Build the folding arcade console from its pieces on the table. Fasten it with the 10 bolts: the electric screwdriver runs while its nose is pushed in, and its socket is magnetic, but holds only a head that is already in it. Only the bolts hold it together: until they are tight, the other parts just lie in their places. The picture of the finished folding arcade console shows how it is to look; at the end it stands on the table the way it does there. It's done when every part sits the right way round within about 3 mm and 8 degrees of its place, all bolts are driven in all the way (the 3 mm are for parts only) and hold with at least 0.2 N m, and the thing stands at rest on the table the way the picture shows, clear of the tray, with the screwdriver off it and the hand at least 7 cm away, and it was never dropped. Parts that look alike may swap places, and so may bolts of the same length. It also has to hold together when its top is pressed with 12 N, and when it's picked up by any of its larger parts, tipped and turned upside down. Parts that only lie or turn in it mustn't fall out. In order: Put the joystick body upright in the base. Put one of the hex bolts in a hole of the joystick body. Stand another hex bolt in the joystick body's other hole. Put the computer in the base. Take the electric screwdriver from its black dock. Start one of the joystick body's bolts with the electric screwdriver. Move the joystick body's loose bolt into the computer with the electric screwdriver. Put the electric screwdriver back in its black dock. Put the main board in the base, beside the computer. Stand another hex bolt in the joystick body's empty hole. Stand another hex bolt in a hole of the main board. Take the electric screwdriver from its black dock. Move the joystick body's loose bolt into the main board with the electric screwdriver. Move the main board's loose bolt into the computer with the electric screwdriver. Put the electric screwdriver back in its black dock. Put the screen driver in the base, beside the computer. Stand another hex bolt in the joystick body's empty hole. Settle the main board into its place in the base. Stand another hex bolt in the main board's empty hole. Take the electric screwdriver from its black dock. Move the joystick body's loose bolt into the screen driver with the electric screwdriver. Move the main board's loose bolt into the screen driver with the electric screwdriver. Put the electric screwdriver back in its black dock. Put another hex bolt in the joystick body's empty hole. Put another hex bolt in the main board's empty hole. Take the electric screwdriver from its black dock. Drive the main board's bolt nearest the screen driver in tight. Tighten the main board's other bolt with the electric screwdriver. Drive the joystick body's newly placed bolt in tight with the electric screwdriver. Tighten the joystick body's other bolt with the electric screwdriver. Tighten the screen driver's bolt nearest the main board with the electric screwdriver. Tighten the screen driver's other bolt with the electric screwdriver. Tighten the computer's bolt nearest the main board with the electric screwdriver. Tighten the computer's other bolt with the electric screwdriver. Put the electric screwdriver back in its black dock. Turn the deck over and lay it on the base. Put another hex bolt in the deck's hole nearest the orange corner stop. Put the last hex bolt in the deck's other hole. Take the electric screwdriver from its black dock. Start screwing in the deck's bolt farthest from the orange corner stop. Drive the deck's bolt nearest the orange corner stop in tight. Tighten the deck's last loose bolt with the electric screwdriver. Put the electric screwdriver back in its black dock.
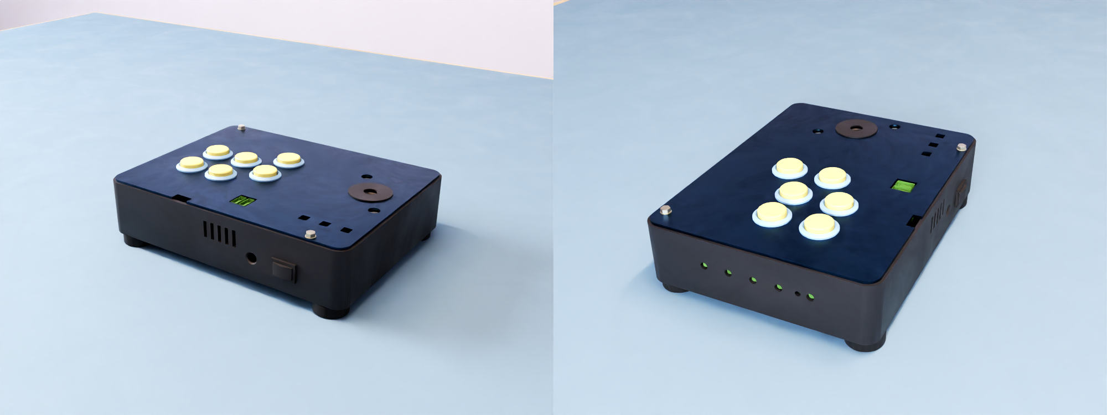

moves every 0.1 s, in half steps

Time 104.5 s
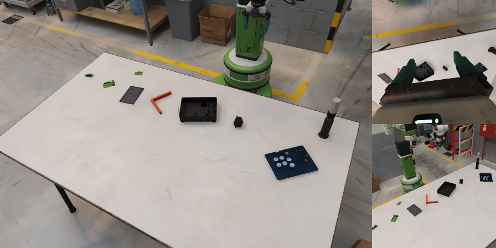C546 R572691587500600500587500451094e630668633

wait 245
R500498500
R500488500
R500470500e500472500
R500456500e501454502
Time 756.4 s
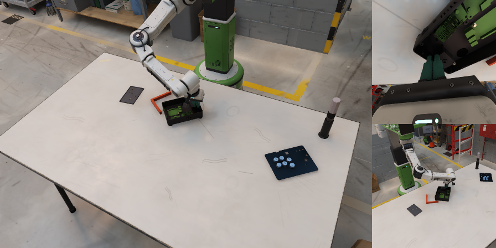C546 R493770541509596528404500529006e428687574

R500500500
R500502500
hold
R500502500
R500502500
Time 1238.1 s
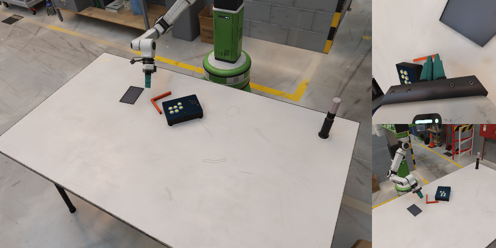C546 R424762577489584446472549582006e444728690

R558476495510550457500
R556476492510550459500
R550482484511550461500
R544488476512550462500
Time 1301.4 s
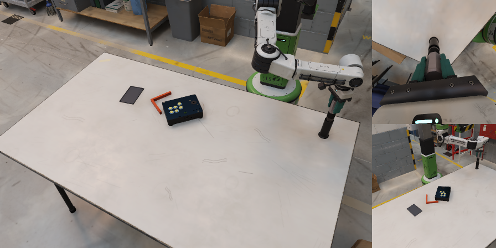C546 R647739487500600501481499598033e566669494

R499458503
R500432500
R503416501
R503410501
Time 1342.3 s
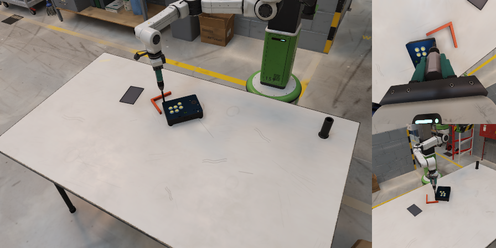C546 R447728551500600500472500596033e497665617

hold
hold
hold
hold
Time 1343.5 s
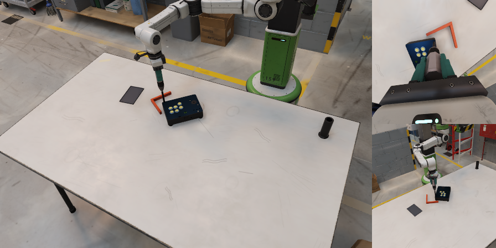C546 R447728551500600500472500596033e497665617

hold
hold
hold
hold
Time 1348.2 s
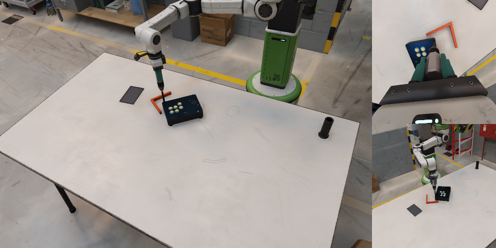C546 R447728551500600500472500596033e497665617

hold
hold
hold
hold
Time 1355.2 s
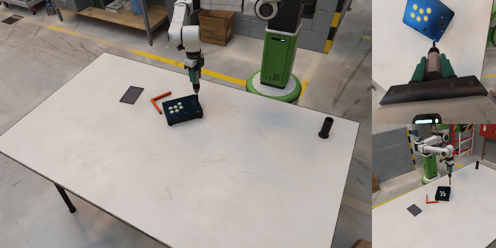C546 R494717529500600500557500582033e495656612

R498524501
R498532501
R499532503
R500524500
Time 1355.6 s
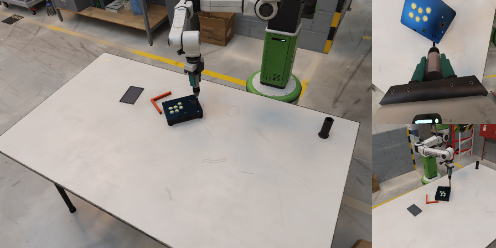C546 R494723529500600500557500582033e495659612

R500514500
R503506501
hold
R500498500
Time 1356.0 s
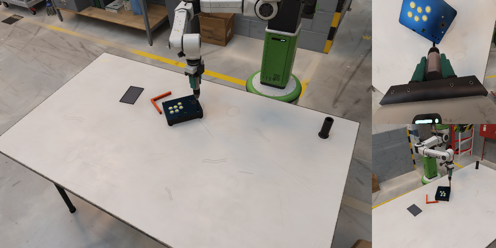C546 R494726529500600500557500582033e495661612

hold
R500498500
R501498502
R501500502
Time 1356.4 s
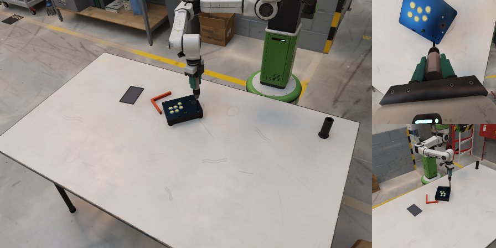C546 R494726529500600500557500582033e495661612

hold
R500500500
hold
hold
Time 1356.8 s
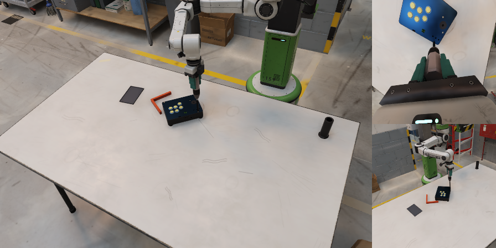C546 R494726529500600500557500582033e495661612

hold
hold
hold
hold
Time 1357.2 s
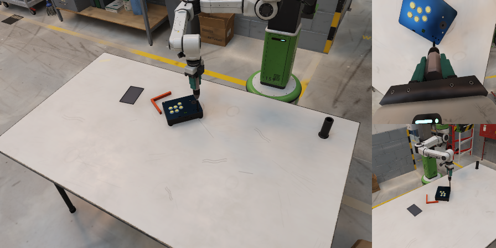C546 R494727529500600500557500582033e495661612

hold
R500498500
R500504500
R500508500
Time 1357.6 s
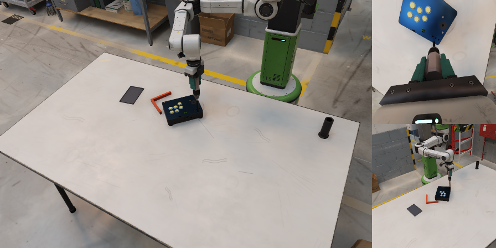C546 R494727529500600500557500582033e495661611

R500514500
R500516500
R501520502
R501524502
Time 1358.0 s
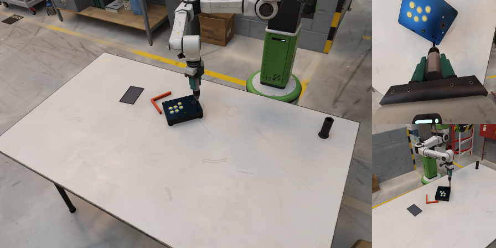C546 R494728529500600500557500582033e495662611

hold
R501526502
hold
hold
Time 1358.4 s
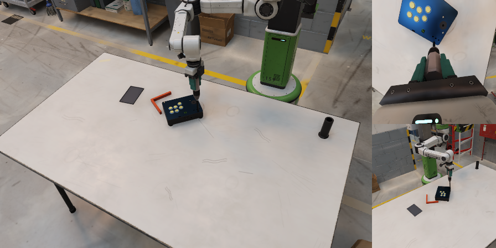C546 R494728529500600499557501582033e495662611

hold
hold
hold
hold
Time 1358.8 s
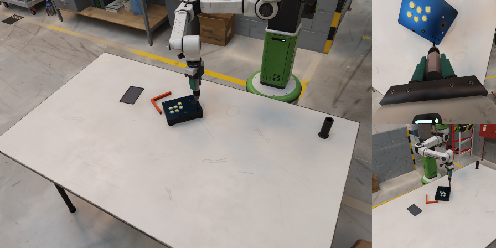C546 R494728529500600499557501582033e495662612

hold
hold
hold
hold
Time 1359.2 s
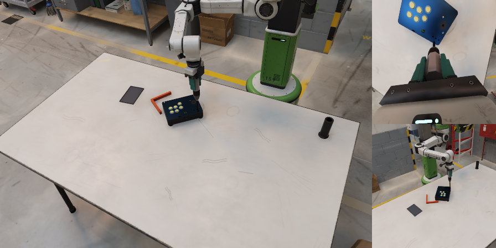C546 R494728529500600499557501582033e495662611

hold
hold
hold
hold
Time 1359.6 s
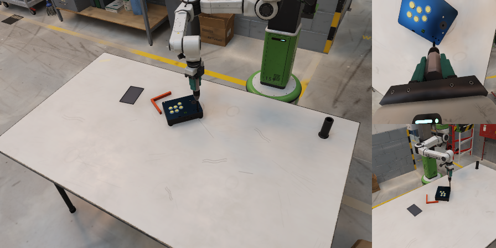C546 R494728529500600499557501582033e495662612

hold
hold
hold
hold
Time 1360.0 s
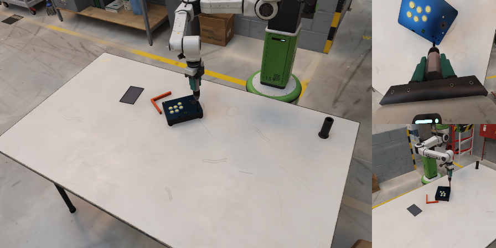C546 R494728529500600499557501582033e495662612

hold
hold
hold
hold
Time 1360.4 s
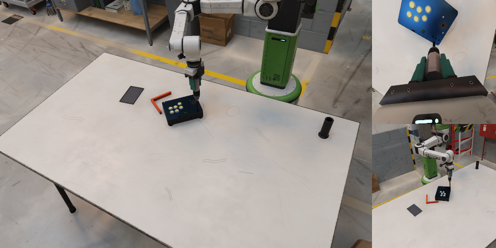C546 R494728529500600499557501582033e495662611

hold
hold
hold
hold
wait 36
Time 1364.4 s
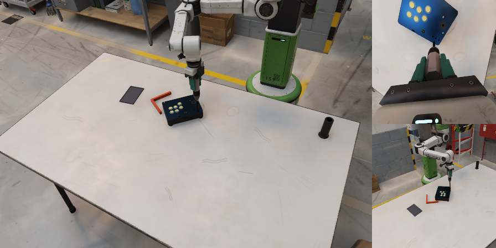C546 R494728529500600499557501582033e495662611

hold
hold
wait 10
R500518500
R500512500
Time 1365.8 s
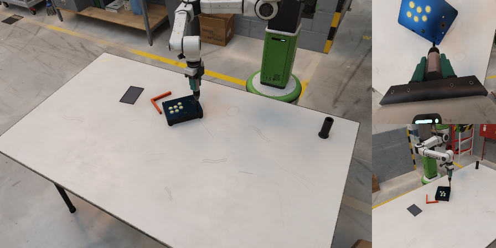C546 R494728529500600500557500582033e495662611

R501506502
R501500502
R501496502
R507500496502500504500
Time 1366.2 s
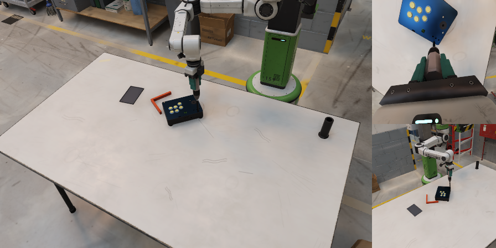C546 R494727529500600500557501582033e495662612

R514504493505500509500
R527504486508500516500
R534504483513500520500
R541508479514500524500
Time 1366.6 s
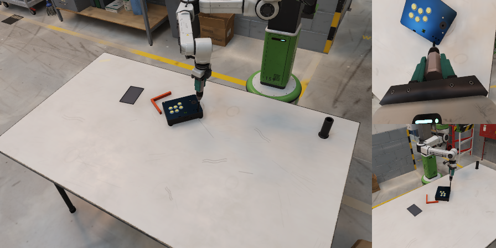C546 R500728526486599507556502582033e493658604

R541512479515500526500
R540514477515500526500
R536514477515500521500
R529514483512500519500
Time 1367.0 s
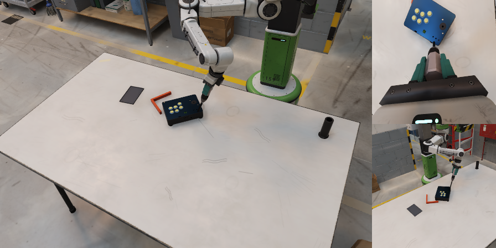C546 R508730521467593518556503583033e491654584

R522512491507500514500
hold
R503502501
R500496500
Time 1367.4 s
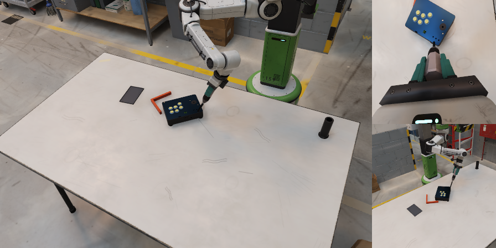C546 R510731520462590520556505583033e492654577

R504494498
R504490498
R505484497
R510478497502498499500
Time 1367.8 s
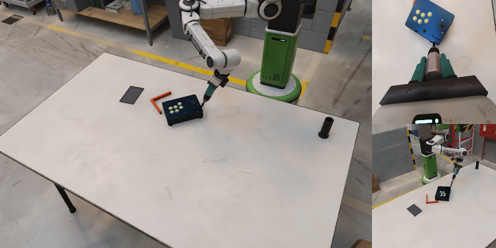C546 R511729520464591520556504583033e492653577

R520478495504494498500
R540480491503488496500
R561482487504482494500
R574482483506478490500
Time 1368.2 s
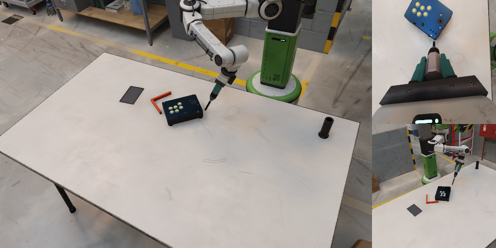C546 R521725517465592519547500588033e493652572

R582482481507476487500e511482443
R587480481505474488500e518472437
R589476482505472488500
R593478480504472487500
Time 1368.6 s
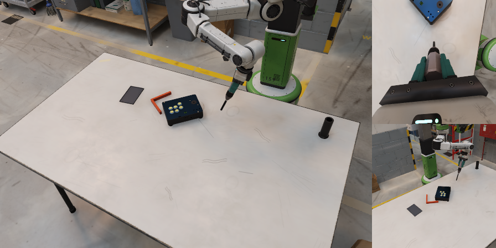C546 R539721513470594516528492596033e496648559

R592480478504472487500
R590484479505472488500
R588484478504472489500
R588484478504472489500
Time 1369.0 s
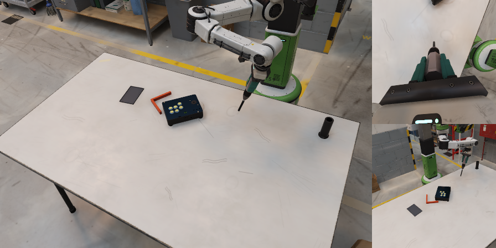C546 R559718509475596514507488599033e502649544

R590484479504472489500
R592484478504470489500
R590484479501470488500
R588482480501472488500
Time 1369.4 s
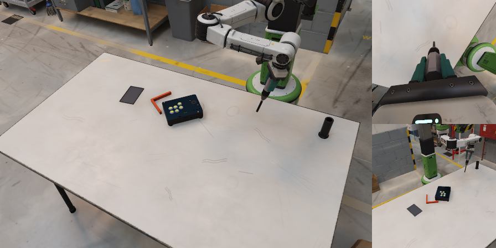C546 R578715504481598511484486598033e511650528

R588482480502472490500
R588482478502470490500
R588484478500470491500e558510442
R588482478499472489500
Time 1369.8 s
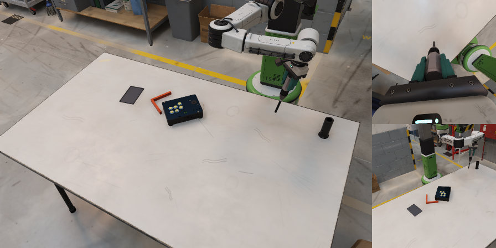C546 R597711499486599508462487592033e523651515

R589482482499472489500
R589484482500470491500
R591484481498470492500
R590484479498472492500
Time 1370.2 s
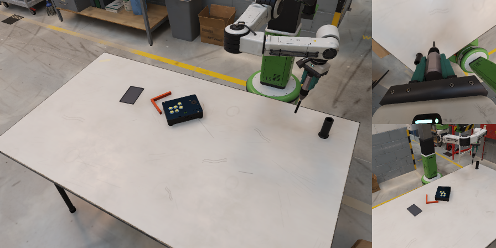C546 R616708495491599505442491581033e538651505

R590482479497472490500
R590482479497470490500
R588484480498470492500
R579486480496474493500
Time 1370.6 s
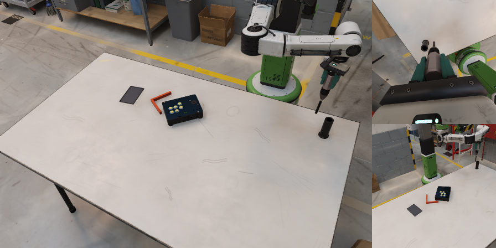C546 R636705490496600502426496567033e554650497

R570488483496478493500
R557494484497482495500
R546500488498486496500
R526508494499492498500
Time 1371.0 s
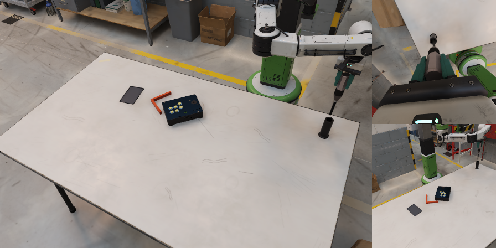C546 R647705487500600500418499557033e564650494

R508512498499496498500
R500508500
hold
hold
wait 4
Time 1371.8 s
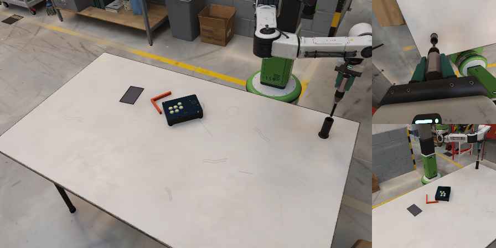C546 R647707487500600500417500556033e565652494

R500502500
R500516500e499520498
R500536500
R499558503
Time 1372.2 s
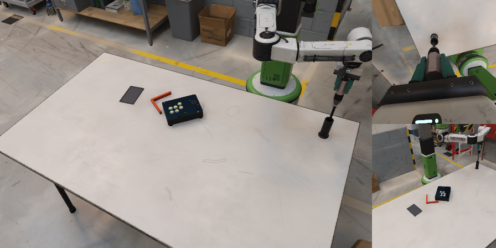C546 R647713487500600500418500557033e565655494

R497574504
R499578503
R498574501
R498560501
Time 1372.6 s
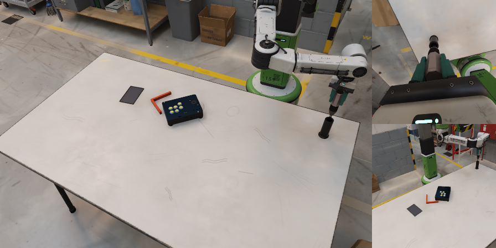C546 R647729487500600500417500556033e565664494

R499546503
R501534502
R501528502
R501522502
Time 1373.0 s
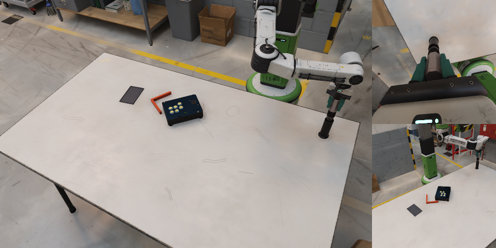C546 R647737488500600500418500557033e565669495

R501516502
hold
hold
R499500503
hold
hold
R499502503503500501517
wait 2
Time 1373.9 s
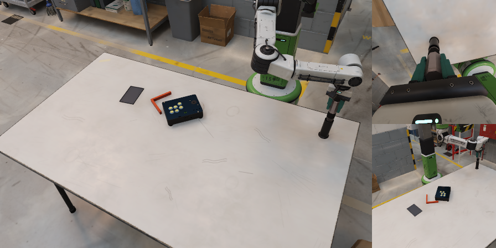C546 R647739487500600500418501557033e565670495

hold
hold
R500500500500500500500
hold
R500498500
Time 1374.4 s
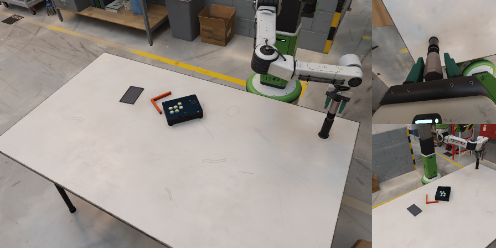C546 R647739488500600500418500557050e565670495

hold
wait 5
R500494500
R500480500
R499462498
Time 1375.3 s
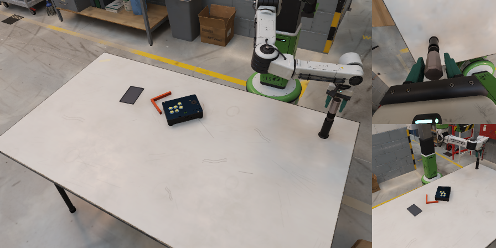C546 R647736488500600500418500557050e565669495

R501444497
R502434499
R500430500
R498430501
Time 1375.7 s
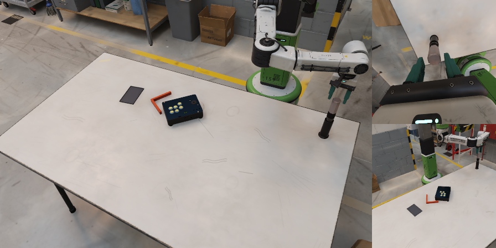C546 R647722487500600500418500557050e565662494

R501434502
R501446502
R501462502
R500478500
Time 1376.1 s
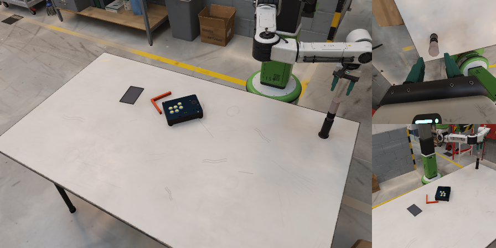C546 R647712488500600500418500557050e565655494

R500490500
hold
hold
R500500500
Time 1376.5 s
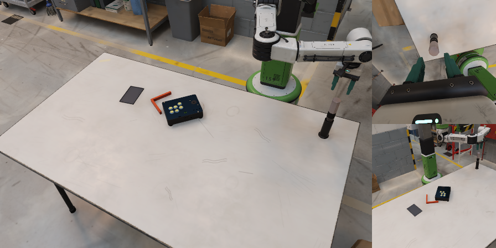C546 R647712488500600500418500557050e565655494

hold
hold
hold
hold
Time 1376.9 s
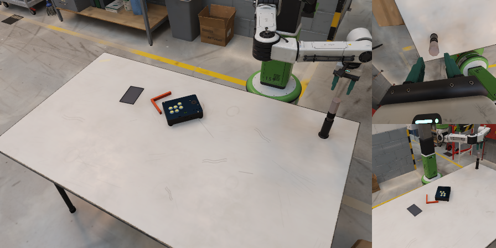C546 R647712488500600500418500557050e565655494

done
